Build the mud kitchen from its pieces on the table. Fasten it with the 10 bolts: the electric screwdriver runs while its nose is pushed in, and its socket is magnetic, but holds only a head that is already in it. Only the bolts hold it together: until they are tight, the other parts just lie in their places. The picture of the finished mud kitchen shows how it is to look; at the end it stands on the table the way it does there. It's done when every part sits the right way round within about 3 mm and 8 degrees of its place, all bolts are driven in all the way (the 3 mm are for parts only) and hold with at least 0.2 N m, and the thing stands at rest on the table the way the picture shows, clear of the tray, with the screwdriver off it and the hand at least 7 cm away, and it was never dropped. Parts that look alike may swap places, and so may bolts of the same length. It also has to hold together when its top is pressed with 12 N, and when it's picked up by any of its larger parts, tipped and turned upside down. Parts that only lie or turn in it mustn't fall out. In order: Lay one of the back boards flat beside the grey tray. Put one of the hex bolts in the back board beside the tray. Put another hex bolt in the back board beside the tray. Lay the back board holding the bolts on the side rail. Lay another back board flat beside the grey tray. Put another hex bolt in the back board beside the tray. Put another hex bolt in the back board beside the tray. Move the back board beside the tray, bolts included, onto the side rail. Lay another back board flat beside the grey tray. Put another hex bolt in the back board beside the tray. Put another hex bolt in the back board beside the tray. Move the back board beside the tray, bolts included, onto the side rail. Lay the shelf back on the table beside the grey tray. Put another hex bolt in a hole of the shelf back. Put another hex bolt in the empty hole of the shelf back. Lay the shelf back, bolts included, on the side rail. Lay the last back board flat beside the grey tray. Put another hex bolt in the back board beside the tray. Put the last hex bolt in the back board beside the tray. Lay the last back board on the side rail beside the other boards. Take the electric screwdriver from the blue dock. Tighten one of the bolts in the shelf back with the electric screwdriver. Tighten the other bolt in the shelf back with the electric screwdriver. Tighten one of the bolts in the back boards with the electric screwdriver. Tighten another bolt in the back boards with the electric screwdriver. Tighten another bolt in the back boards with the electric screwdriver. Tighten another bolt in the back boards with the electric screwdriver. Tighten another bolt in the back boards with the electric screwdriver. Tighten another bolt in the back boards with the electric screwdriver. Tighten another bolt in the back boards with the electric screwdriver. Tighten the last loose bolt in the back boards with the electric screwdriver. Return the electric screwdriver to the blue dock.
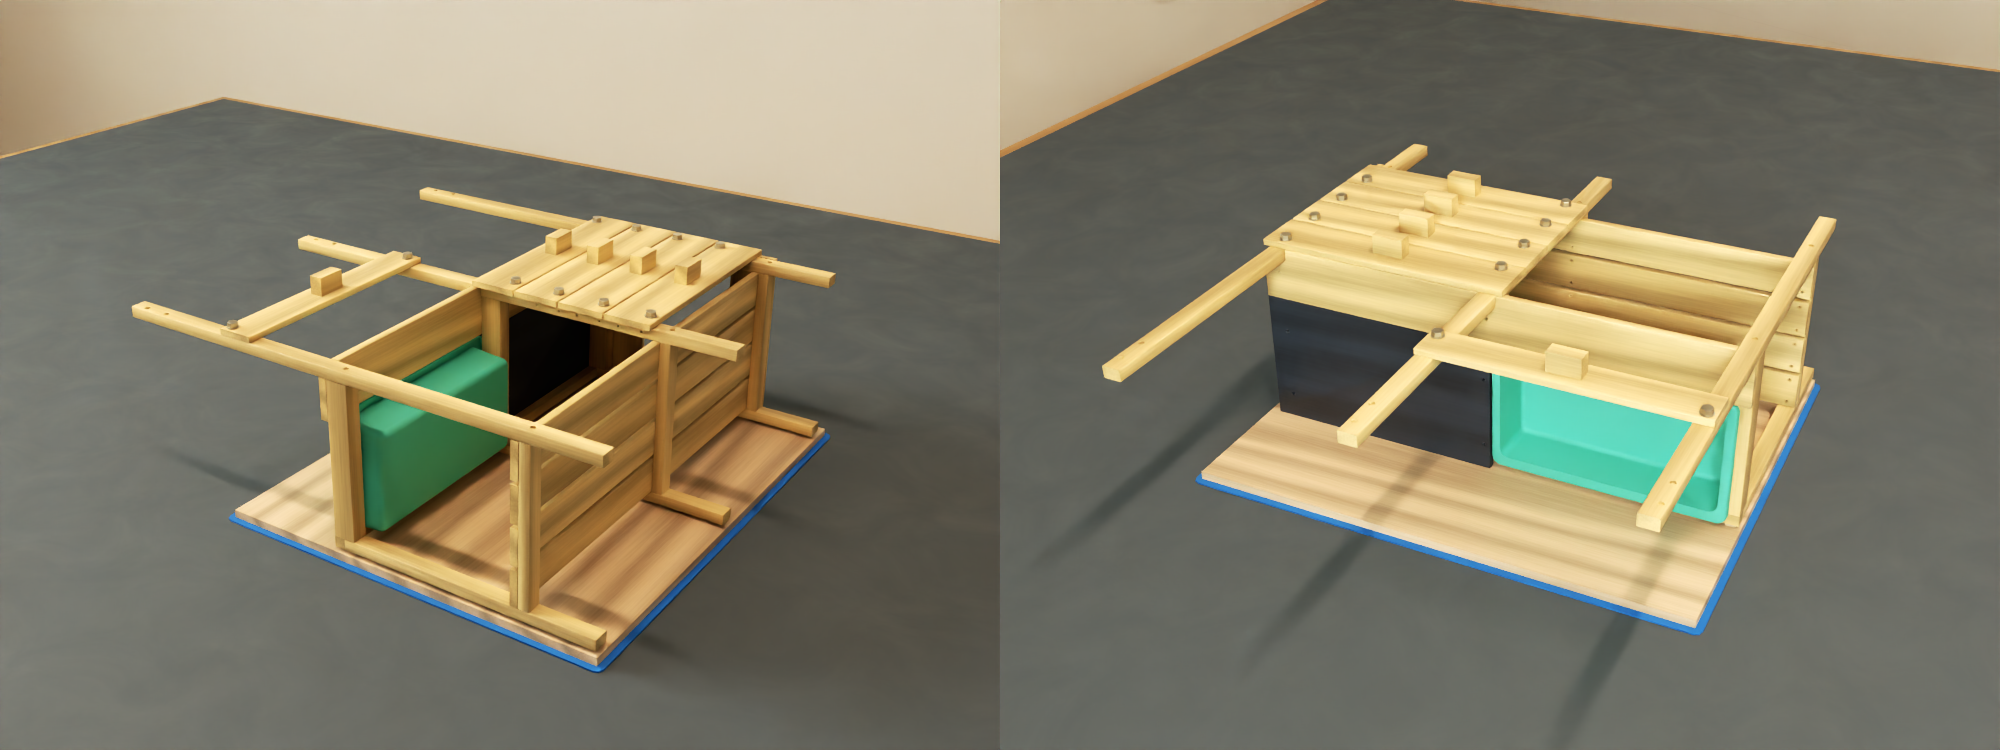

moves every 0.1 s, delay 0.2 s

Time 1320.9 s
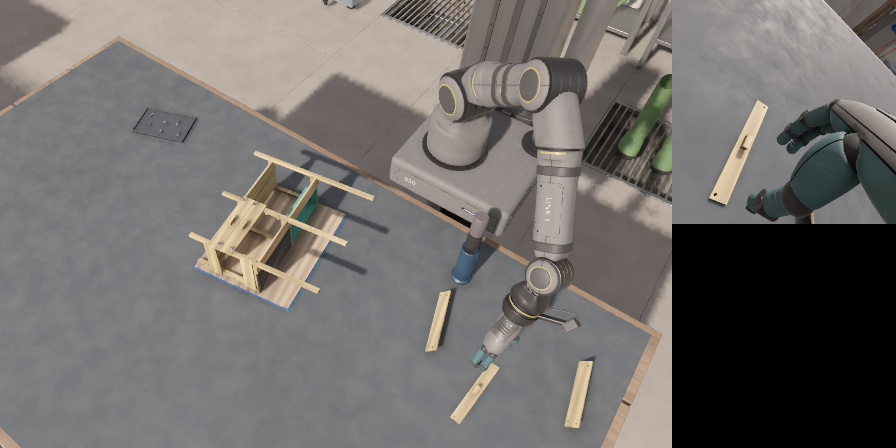C553 R580759370514599508419516444052t513508605i517572605m504572605e591657442

R479502526502520496500t500507500i500497500m500498500
R479499530501520496500t501514498i500492499m500496499
R481497533501521496500t501522496i499486499m500493499
R482495535501521496500t501520496i500486498m500491499
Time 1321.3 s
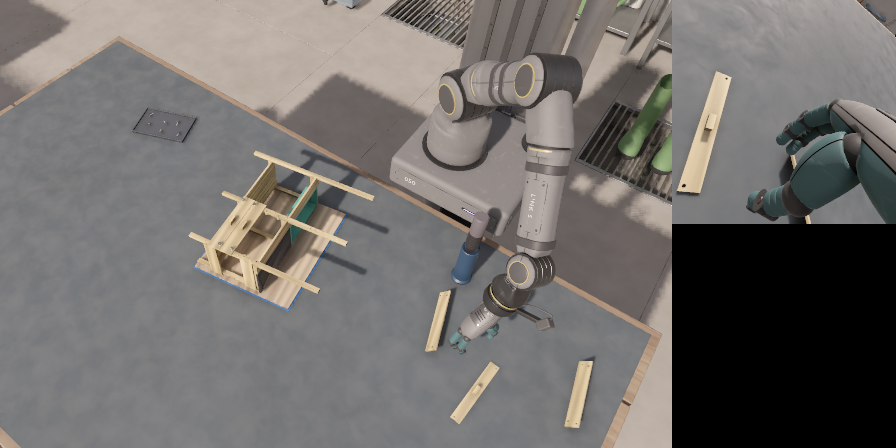C553 R573761379521598506408522467047t513511605i518570606m504570605e588655442

R483493535501521496500t499493501i500502501m500498501
R483492535501520496500i500506501m500500501
R483492535501520495500i500507501
R483492536500520495500
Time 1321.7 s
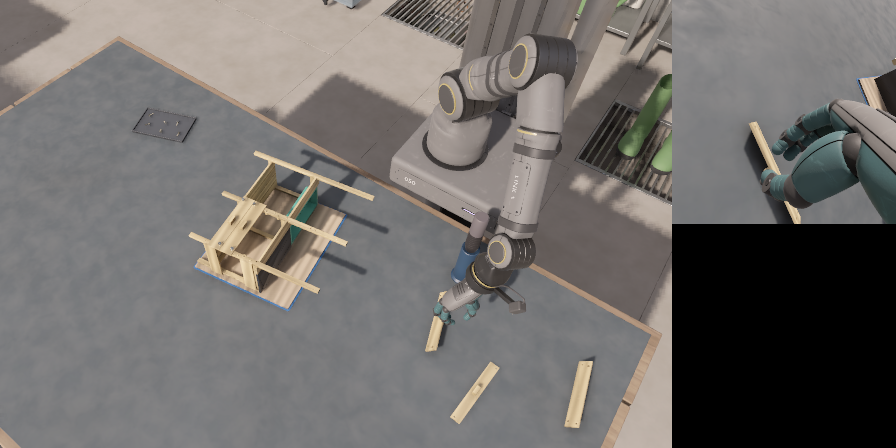C553 R567759391527596500404527493026t513524603i518560605m504564605e586650447

R483492536500520496500
R485494533500518496500
R488496526501515497500
R492497517501510498500
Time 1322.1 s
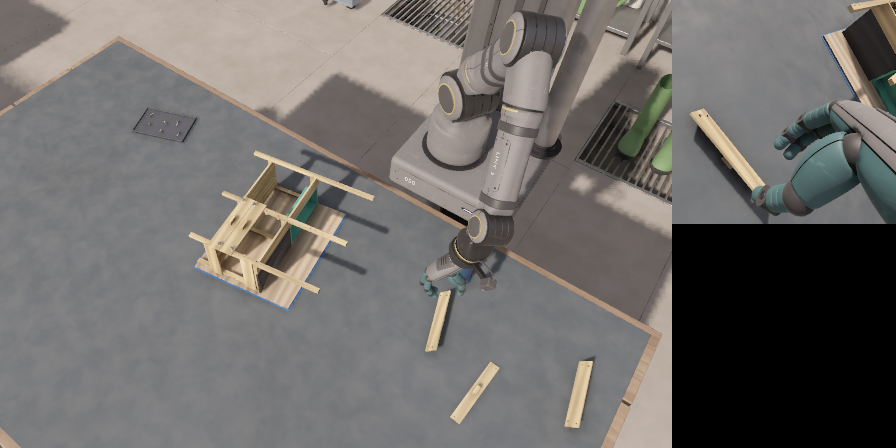C553 R561756403531595492407532517038t512514604i517565605m504564605e581645453

hold
R498499503
hold
hold
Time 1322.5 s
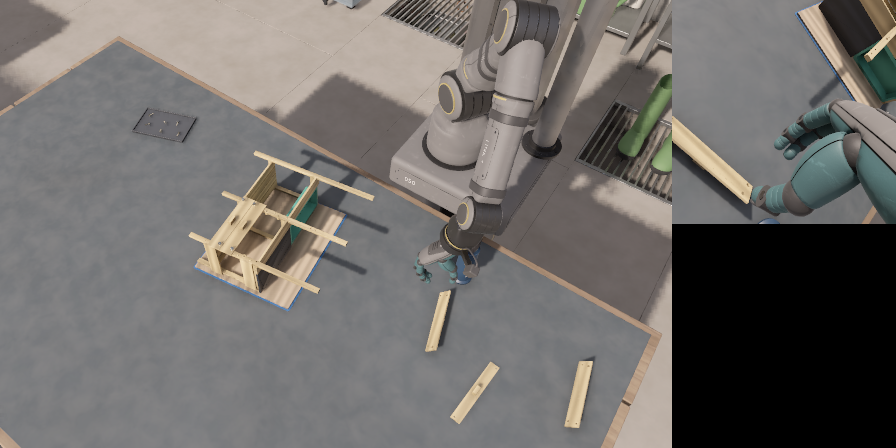C553 R558755409532594489410534528038t512514604i517565605m504564605e579642457

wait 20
R499501499500500501500
R500502497501500504500
R501505493503500508500
R503509489505500512500
R504513487506500515500
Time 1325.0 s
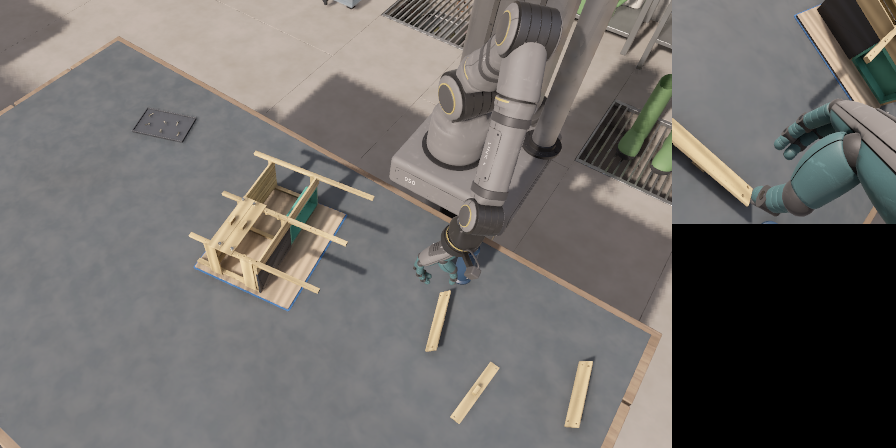C553 R558756408530595490409531528038t512514604i517565605m504564605e580643456

R504515488506501517500
R504515491506501517500
R505515493506500517500
R506516495506500517500
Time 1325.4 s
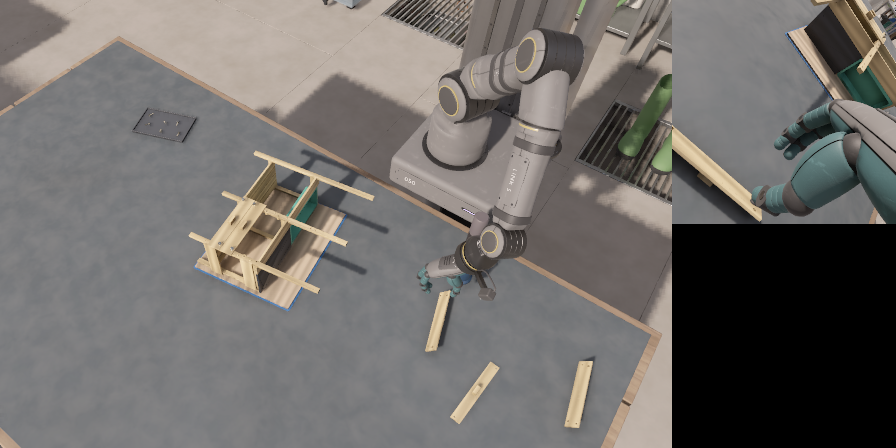C553 R559761404511599497405511530038t512514604i517565605m504564605e589649449

R507516496506500518500
R507516498505500518500
R507516499505499518500
R507517500505499516500
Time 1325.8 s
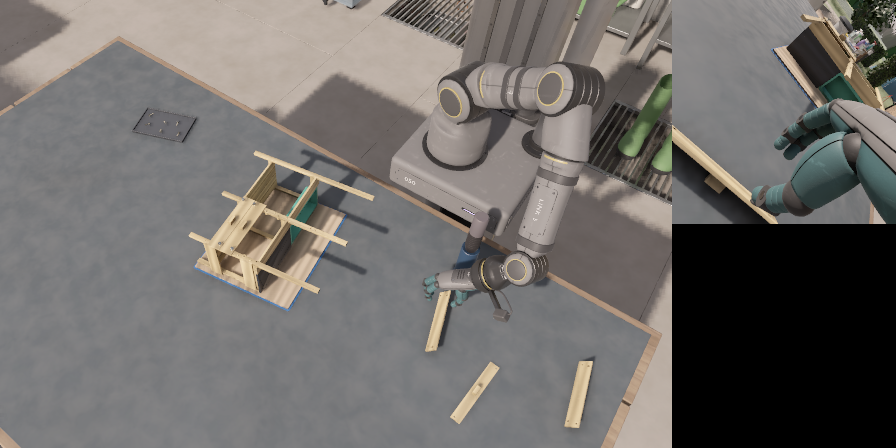C553 R561767403488599505406487531038t512514604i517565605m504564605e599661443

R507517501504499515500
R505515501503499511500
R503512501
R500510501501500502500
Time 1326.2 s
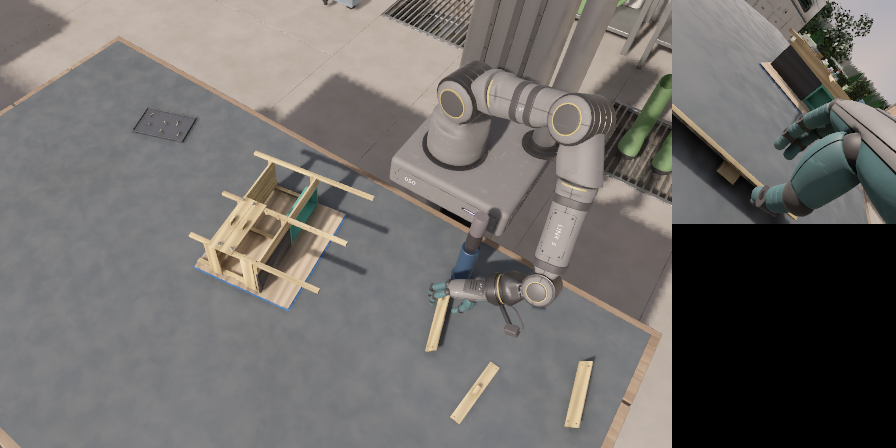C553 R563773403468594510410466528038t512514604i517565605m504564605e608674440

R499509500
R498508500
R499506500
R499503500
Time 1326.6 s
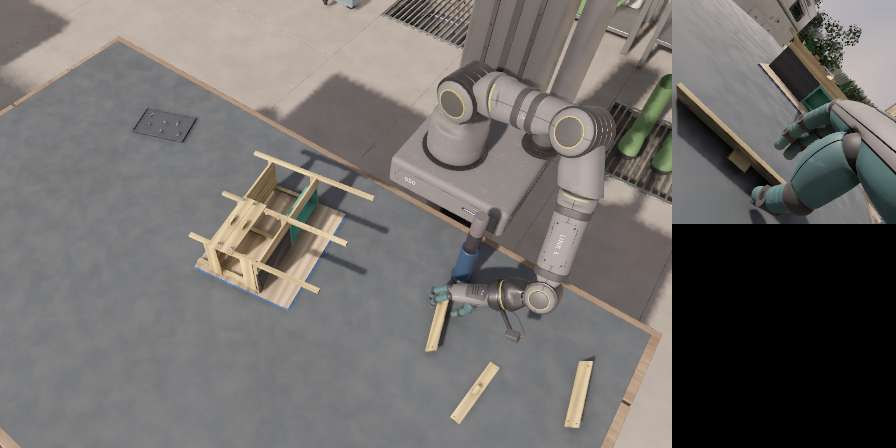C553 R564777403464593511411463528038t512514604i517565605m504564605e610680439

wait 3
Rt501499500
Rt501501500i500499500m500499500
Rt501503500i500498500
Rt501510499i500494499m500497499
Rt501517497i500489498m500495499
Rt501518496i500488498m500493499
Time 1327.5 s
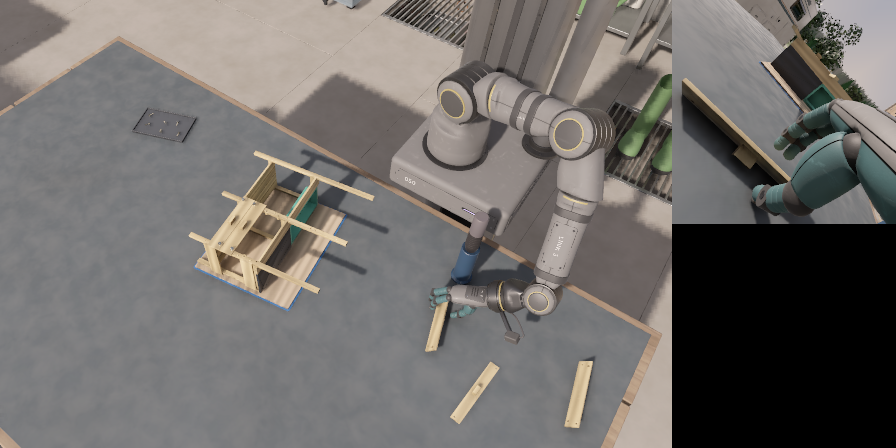C553 R564778403465593511411463528037t512515604i517564605m504564605e610681438

Rt499496501i500501501m500498501
hold
Rt499491502i500504501
Rt500497501m500499500
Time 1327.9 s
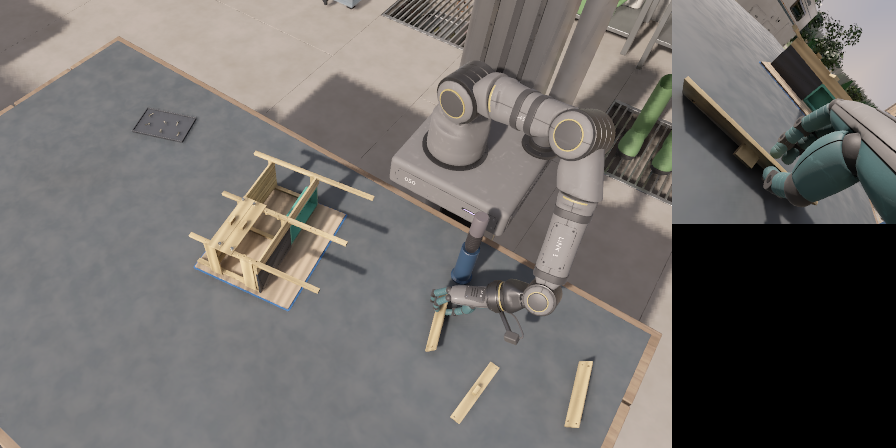C553 R564778403465593511411463528012t514531602i517553604m504558604e610681438

Rt500502501i500497500m500496500
Rt501504499i500497499m500498499
Rt501513497i500491498m500495499
Rt500501500i500499500m500499500
